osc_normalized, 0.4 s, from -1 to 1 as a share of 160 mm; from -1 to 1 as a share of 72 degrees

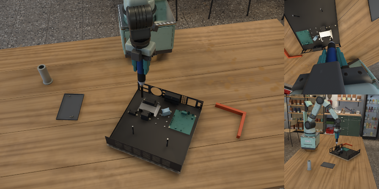R 380 -78 244, -1 1 -100, -53 -85 0, 32. Camera 1050 -164 892, -64 8 -76, 15 99 -2

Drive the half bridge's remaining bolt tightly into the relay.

[0.004, 0.022, -0.042, 0.000, 0.000, 0.000, 0.98]
